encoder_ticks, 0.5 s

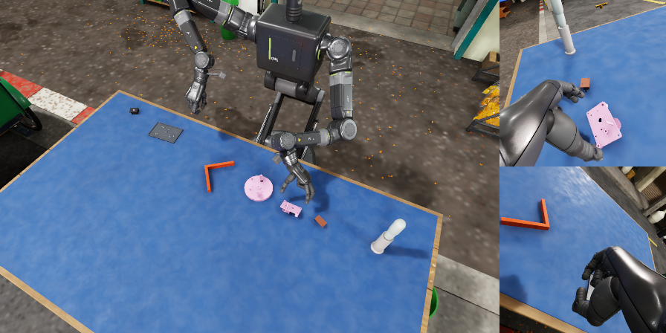R joints -32 130 17 135 46 -44 99, 410 -259 143, 0 0 -100, 100 -2 0, 5, tips 18 32 106, 18 62 108, 6 43 74, -10 40 66, -21 39 59. L joints 47 26 -42 91 -1 -110 123, 578 285 67, 43 2 -90, 2 -100 -2, 90, tips 15 6 124, 24 -100 125, 6 -99 125, -10 -41 66, -21 -39 59. Torso joints 252. Base. Camera 1173 404 1065, -52 -28 -81, -46 89 -1
1680,3530,2246,3586,2573,1550,3173,5,18,32,106,18,62,108,6,43,74,-10,40,66,-21,39,59,2583,2338,1570,3078,2035,797,3447,90,15,6,124,24,-100,125,6,-99,125,-10,-41,66,-21,-39,59,252,0,0,2048

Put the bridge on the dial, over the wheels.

1680,3531,2246,3586,2573,1550,3173,5,18,32,106,18,62,108,6,43,74,-10,41,66,-21,39,59,2572,2383,1535,3128,2031,852,3376,91,15,6,124,24,-100,125,6,-99,125,-10,-41,66,-21,-39,60,252,0,0,2048
